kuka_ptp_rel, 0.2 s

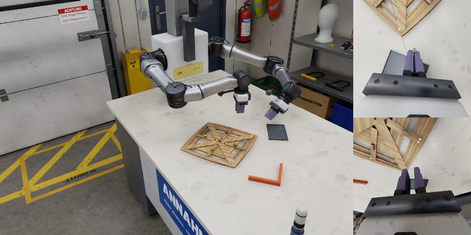R joints 82 9 -80 87 -99 98 13, 517 41 149, -1 -1 -100, -89 45 0, 13. L joints 69 42 -74 79 116 -74 -92, 581 190 88, -14 -67 -73, -88 42 -21, 2. Torso joints 233. Base. Camera 1524 -851 896, -77 40 -51, 49 87 -6

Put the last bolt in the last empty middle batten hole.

R: PTP_REL {A1 0.17, A2 -3.02, A3 -0.40, A4 -4.48, A5 -0.50, A6 -0.64, A7 -1.40}
L: PTP_REL {A1 -3.54, A2 -1.54, A3 3.77, A4 -3.60, A5 10.09, A6 -2.23, A7 2.27}
L: GRIP(0.4)
